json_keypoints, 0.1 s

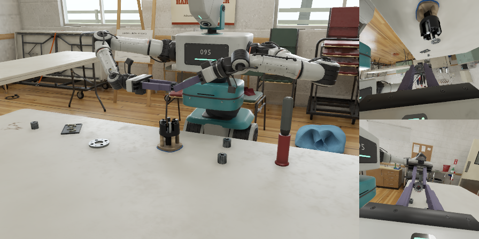R 379 -53 228, 0 100 0, 100 0 0, 42. L 378 -16 227, 0 -90 -44, 100 0 1, 31. Base. Camera 1467 507 515, -85 -41 -33, -43 90 -1
{"right": {"points": [378.9, -172.7, 228.0, 348.5, -52.5, 227.6, 410.2, -52.8, 227.4]}, "left": {"points": [377.5, 91.4, 280.3, 403.6, -16.4, 227.6, 352.2, -16.4, 227.3]}, "base": [0.0, 0.0, 0.000]}

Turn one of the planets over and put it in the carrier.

{"right": {"points": [378.8, -172.5, 228.0, 344.2, -52.4, 227.7, 414.4, -52.7, 227.5]}, "left": {"points": [378.2, 91.3, 281.1, 399.7, -16.4, 228.6, 358.0, -16.5, 228.3]}}
